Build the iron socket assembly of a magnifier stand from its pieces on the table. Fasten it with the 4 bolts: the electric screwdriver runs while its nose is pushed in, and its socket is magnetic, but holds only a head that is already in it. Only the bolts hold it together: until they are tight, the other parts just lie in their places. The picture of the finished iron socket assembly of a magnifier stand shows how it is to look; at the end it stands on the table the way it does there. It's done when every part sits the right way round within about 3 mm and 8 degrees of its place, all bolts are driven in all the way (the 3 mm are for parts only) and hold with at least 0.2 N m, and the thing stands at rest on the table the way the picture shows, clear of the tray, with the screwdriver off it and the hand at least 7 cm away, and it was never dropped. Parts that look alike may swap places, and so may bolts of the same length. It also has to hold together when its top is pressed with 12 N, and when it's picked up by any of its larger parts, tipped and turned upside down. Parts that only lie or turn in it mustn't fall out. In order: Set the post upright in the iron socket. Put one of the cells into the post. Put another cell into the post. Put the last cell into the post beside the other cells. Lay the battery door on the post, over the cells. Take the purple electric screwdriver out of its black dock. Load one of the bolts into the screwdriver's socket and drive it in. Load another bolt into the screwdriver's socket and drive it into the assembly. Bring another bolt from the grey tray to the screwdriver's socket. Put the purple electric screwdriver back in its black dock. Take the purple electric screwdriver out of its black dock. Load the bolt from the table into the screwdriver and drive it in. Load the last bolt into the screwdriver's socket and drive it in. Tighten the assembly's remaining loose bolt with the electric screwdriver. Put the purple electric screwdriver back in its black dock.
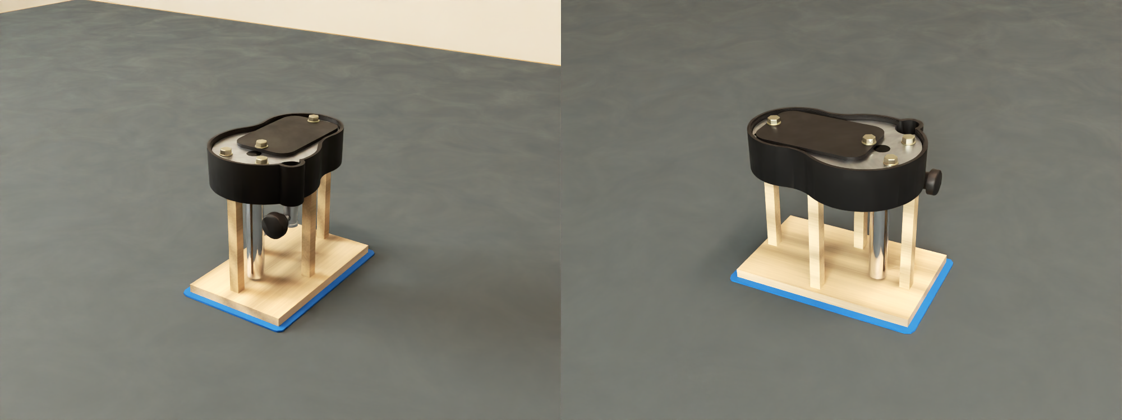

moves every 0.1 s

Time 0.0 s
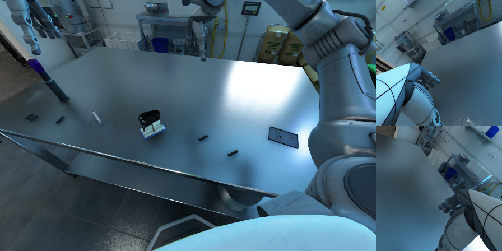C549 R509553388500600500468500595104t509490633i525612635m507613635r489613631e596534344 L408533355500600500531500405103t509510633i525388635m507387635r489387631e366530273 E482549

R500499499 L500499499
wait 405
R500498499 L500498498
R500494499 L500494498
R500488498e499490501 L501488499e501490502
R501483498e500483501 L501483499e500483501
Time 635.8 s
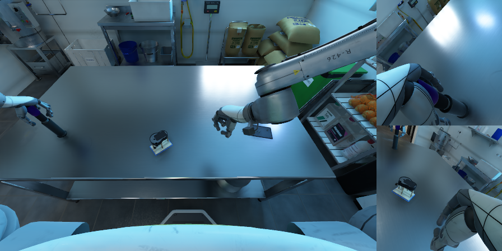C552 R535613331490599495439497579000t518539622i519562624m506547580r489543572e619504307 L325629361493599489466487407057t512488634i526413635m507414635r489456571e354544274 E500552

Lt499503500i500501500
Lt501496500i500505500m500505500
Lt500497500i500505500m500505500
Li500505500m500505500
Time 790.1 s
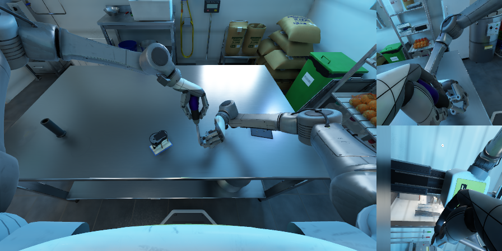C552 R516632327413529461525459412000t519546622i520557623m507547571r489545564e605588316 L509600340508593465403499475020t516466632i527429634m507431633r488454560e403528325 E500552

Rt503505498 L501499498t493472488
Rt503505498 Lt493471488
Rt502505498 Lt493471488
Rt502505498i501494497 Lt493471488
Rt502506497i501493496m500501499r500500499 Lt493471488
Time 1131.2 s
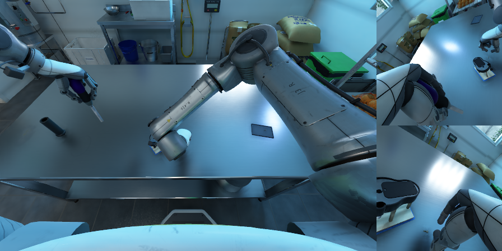C552 R494649335495600505532497595005t517536622i518566624m507547580r489544571e545542336 L408587349491599494430490429021t516467632i526429634m507430634r489454560e355521261 E500552

R500501499500499500500 Lt491471488
R499504500500496500500 Lt491471488
R498509501500492500500 Lt491471488
R497514503500489500500 Lt491471488
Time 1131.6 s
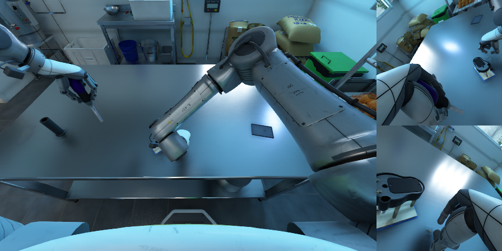C552 R493652335495600504524497597005t517536622i518566624m507547580r489544571e545543336 L408587349491599494430490429021t516467632i526429634m507430634r489454560e355521261 E500552

R497516503500488500500 Lt491471488
R497515502500489500500 Lt491471488
R498512501500493501500 Lt491471488
R500509501500497501500 Lt491471488
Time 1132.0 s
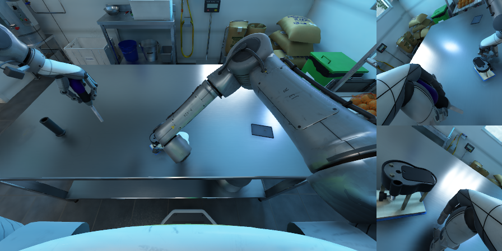C552 R491658337495600503511498599005t517536622i518566624m507547580r489544571e544546335 L408587349491599494430490429021t516467632i526429634m507430634r489454560e355521261 E500552

R501507500 Lt492471488
R501505499 Lt492471488
R501503498 Lt492471488
Lt492471488
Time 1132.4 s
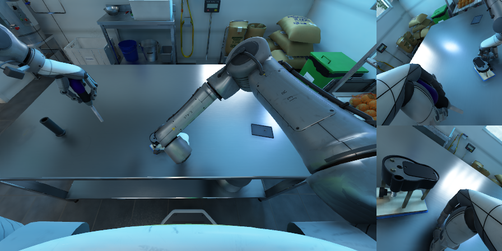C552 R491660337494600503511497599005t517536622i518566623m507547580r489544571e544548335 L408587349491599494430490429021t516467632i526429634m507430634r489454560e355521261 E500552

R501500499500499500500 Lt492471488
Lt492471488
R501500499500500500500i500500501 Lt492471488
Lt492471488
Rt500502501i500498501 Lt492471488
Rt500501500i500499500 Lt492471488
Rt500504499i500496499m500500498r500500499 Lt492471488
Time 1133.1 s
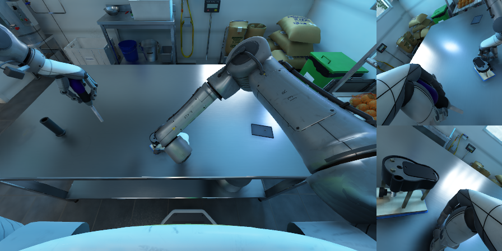C552 R491660337494600503510497599003t517537622i519565624m507547580r489544571e544548336 L408587350491599494430490429021t516467632i526429634m507430634r489454560e355521261 E500552

R501501498t500508498i501492497m500500496r500500497 Lt492471488
Rt500507498 Lt492471488
Rt500506498i501494498m500500497r500500497 Lt492471488
Rt500504499i501496499m500500497r500500497 Lt492471488
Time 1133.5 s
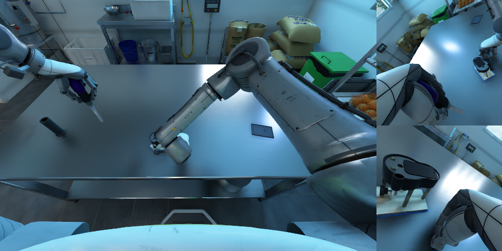C552 R491661337494600503510497599000t519544620i520557621m507547575r489544568e544548335 L408587349491599494430490429021t516467632i526429634m507430634r489454560e355521261 E500552

Rt500503499m500500497r500500497 Lt492471488
Rt500503499m500500497r500500497 Lt492471488
Rt500504499i500497499m500500497r500501497 Lt492471488
Rt500504499m500500497r500501497 Lt492471488
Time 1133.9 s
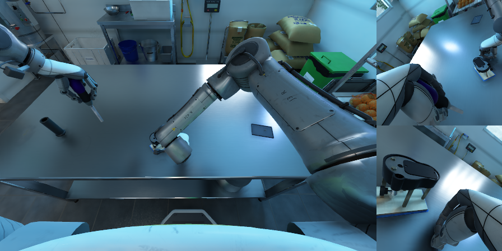C552 R491661337494600503510497599000t519544621i520557622m507547571r489544564e544548335 L408587349491599494430490429021t516467632i526429634m507430634r489454560e355521261 E500552

Rt500504499m500500497r500501497 Lt492471488
Rt500504499i501496499m500501497r500501498 Lt492471488
Rr500501498 Lt492471488
Rt500505498m500501499r500501499 Lt492471488
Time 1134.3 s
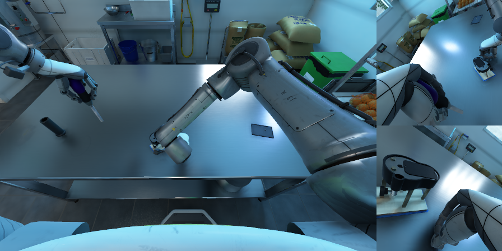C552 R491660337494600503510497599000t519544621i520557622m507548568r489546561e544548335 L408587349491599494430490429021t516467632i526429634m507430634r489454560e355521261 E500552

Ri500495498r500501499 Lt492471488
Lt492471488
Rt500506498 Lt492471488
Lt492471488
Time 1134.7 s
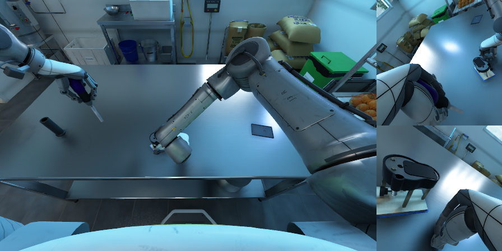C552 R491660337494600503510497599000t519544622i520556622m507548568r489546560e544548335 L408587349491599494430490429021t516467632i526429634m507430634r489454560e355521261 E500552

Lt492471488
Lt492471488
R501498499t500506498 Lt492471488
R501496499t500506498 Lt492471488
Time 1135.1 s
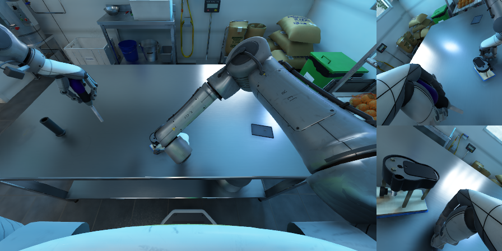C552 R491660337494600503510498599000t519545622i520557623m507548568r489546560e544548335 L408587349491599494430490429021t516467632i526429634m507430634r489454560e355521261 E500552

R500491500t500505498 Lt492471488
R500485499500502501500 Lt492471488
R502483499499505502500 Lt492471488
R504484499497508503500 Lt492471488
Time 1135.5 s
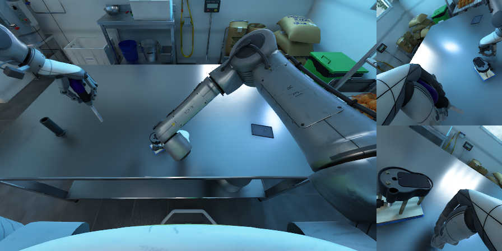C552 R491654337493600502515499599000t519545622i520557623m507548568r489546560e546544336 L408587349492599494430490429021t516467632i526429634m507430634r489454560e355521261 E500552

R505488498496512504500 Lt492471488
R506492498496515505500 Lt492471488
R507495498495516506500 Lt492471488
R507495498494517506500 Lt492471488
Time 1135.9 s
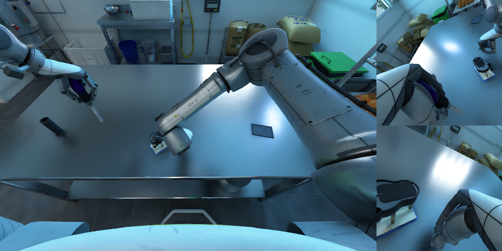C552 R493651336485599498537508593000t519545622i520557623m507548568r489546560e552544337 L408587349492599494430490429021t516467632i526429634m507430634r489454560e355521261 E500552

R507495497494517506500 Lt492471488
R507495497494517506500 Lt492471488
R507495497493517505500 Lt492471488
R507495498493517505500 Lt492471488
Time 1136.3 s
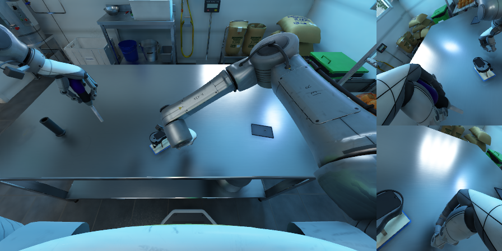C552 R495649335476597493558520579000t519545622i520557623m507548568r489546560e559546337 L408587349491599494430490429021t516467632i526429634m507430634r489454560e355521261 E500552

R506495498493516505500t500505497 Lt492471488
R506494498492516505500t500505497 Lt492471488
R507494498491516505500t500505497 Lt492471488
R507495498491516505500t500506498 Lt492471488
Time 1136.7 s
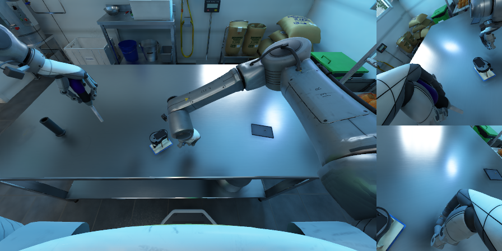C552 R498647334466594489573533559000t519544622i520556622m507548568r489546560e567548337 L408587349492599494430490429021t516467632i526429634m507430634r489454560e355521261 E500552

R507495498491516504500t500506498 Lt492471488
R507495498491515504500t500506498 Lt492471488
R506495498490515504500t500505497 Lt492471488
R507495497490515504500t500505497 Lt492471488
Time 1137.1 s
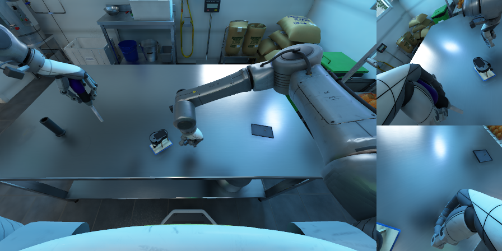C552 R500645334458590485582544535000t519544622i520556623m507548568r489546560e575551336 L408587349492599494430490429021t516467632i526429634m507430634r489454560e355521261 E500552

R507494498490515504500t500505497 Lt492471488
R507495498489515504500t500506498 Lt492471488
R506495498488514503500t500506498 L507496498500501500500t492471488
R506495498488514503500t500506498 L516493498499502499500t492471488
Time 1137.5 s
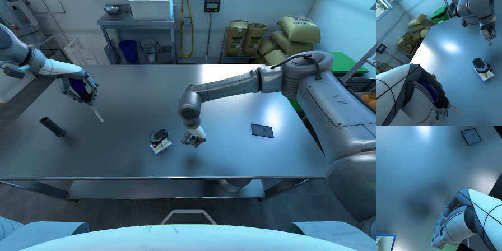C552 R502642333450585481585552508000t519544622i520556623m507548568r489546560e582555335 L410586349492599494429490430021t516467632i526429634m507430634r489454560e355521261 E500552

R507495498488514503500t500505498 L529491499497504498500t492471488
R508495497488514503500t500505497 L542489498496505498500t492471488e509497528
R508495498488513503500t500505497 L549488498495506497500t492471488
R507495497487513503500t500505498 L551488499495507497500t492472488
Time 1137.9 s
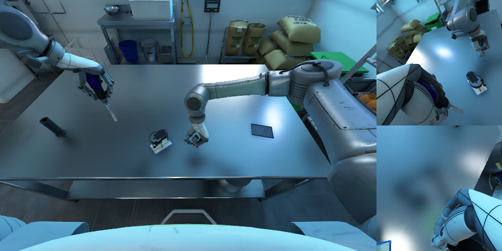C552 R504640332443579477582554481000t519544622i520556622m507548568r489546560e589559332 L427582349495599488423488437021t516467632i526429634m507430634r489454560e358520270 E500552

R506495497486513503500t500506498 L550489499495507497500t492472488
R505495497486512503500t500506498 L550490499495506497500t492471488e518497536
R506495498486512502500t500506498 L551491498495506496500t492471488
R506495498486512502500t500505497 L552492497496506496500t492471488
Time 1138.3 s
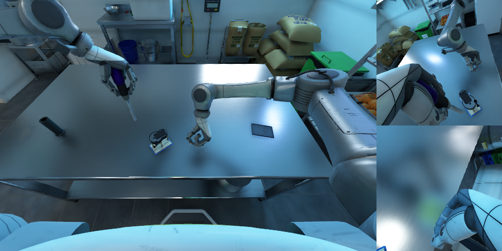C552 R506637331436572473574549454000t519545622i520556623m507548568r489546560e595563330 L449578348498598481417487446021t516467632i526430634m507430634r489454560e365518285 E500552

R506495498486512502500t500505497 L553494497496506496500t492471488
R506495497485511502500t500505497 L553497497496506496500t492471488
R507495497485511502500t500506498 L552499498495506495500t492471488
R506496498485511502500t500506498 L552500498495506495500t492471488
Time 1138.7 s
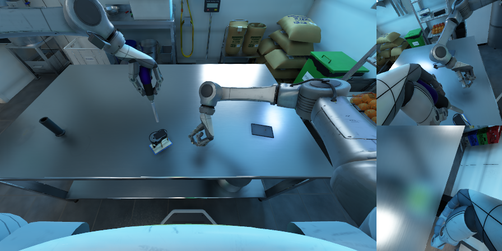C552 R508635330429564470563538432000t519544622i520556622m507548568r489546560e599569327 L472578348501596473412489455021t516467632i526430634m507430634r489454560e376519301 E500552

R506496497484510501500t500506498 L551501498496506495500t492471488
R506495497484510501500t500505498 L552502498497506495500t492471488e533507533
R506495497484510501500t500505497 L551503497497506495500t492471488
R506496497484509501500t500505497 L551503496496506495500t492471488
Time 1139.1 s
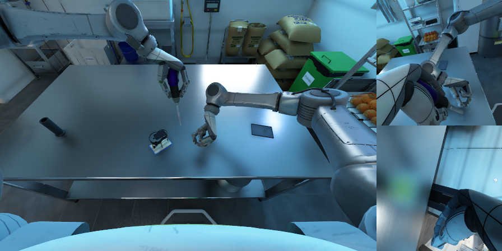C552 R510633330424555466551520417000t519544622i520556623m507548568r489546560e602575324 L494580347505594467407492464021t516467632i526430634m507430634r489454560e389522315 E500552

R506496498484509501500t500505497 L544503497497505495500t492471488
R505496498484509501500t500506498 L533503499498504496500t492471488
R505495497483508501500t500506498 L520501499499502497500t492471488
R504495496483507501500t500506498 L508499498t492471488
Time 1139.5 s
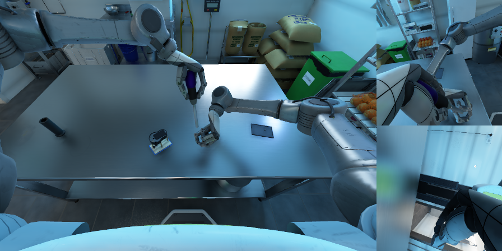C552 R512631329419545464540498408000t519545622i520556623m507548568r489546560e603581320 L507581346507593463405495469021t516467632i526430634m507430634r489454560e400526323 E500552

R504496496483507501500t500505498e500512495 Lt492471488
R504496497483507500500t500505497 Lt492471488
R505496497482507500500t500505497 Lt492471488
R505496497482506500500t500505498 Lt492471488
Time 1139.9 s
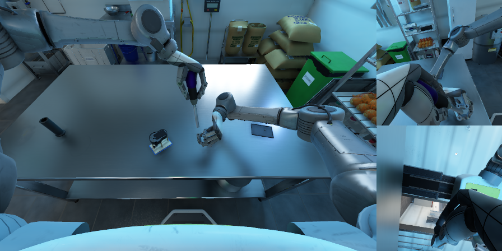C552 R514629328415537462531477408000t519544622i520556622m507548568r489546560e605586318 L507581346508593464405496469021t516467632i526430634m507430634r489454560e400526323 E500552

R505497497484505500500t500506498 Lt492471488
R503497497488504500500t500506498 Lt492471488
R502498497493503501500t500505498 Lt492471488
R500498498497501501500t500505497 Lt492471488
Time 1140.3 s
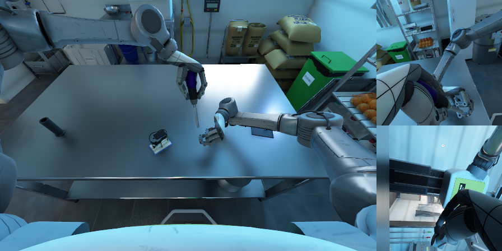C552 R515628328413529461526460412000t519545622i520556623m507548568r489546560e606590315 L507581346508593464405496469021t516467632i526430634m507430634r489454560e400526323 E500552

Rt500505497 L500499499t492471488
Rt500505498 Lt492471488
Rt500506498 Lt492471488
Rt500506498 Lt492471488
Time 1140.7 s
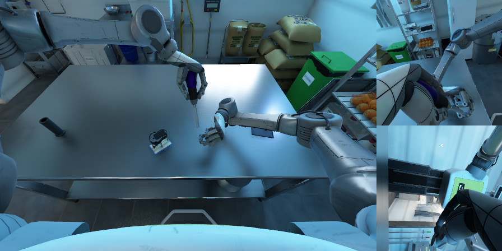C552 R515628328413529461526459412000t519545622i520556623m507548568r489546560e606590315 L507581346508593464405496469021t516467632i526430634m507430634r489454560e400527323 E500552

R500499499t500505498 Lt492471488
Rt500505497 Lt492471488
Rt500505497 Lt492471488
Rt500505497 Lt492471488
Rt500506498 Lt492471488
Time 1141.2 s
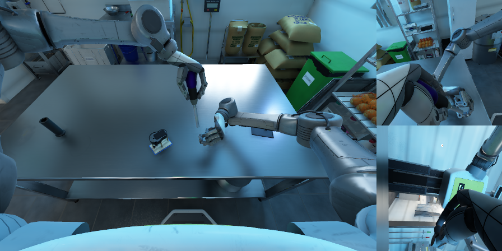C552 R515628328413529461526459412000t519544622i520556622m507548568r489546560e606590315 L507581346508593464405496469021t516467632i526430634m507430634r489454560e400527323 E500552

Rt500506498 Lt492471488
Rt500506498 Lt492471488
Rt500505498 Lt492471488
Rt500505497 Lt492471488
Rt500505497 Lt492471488
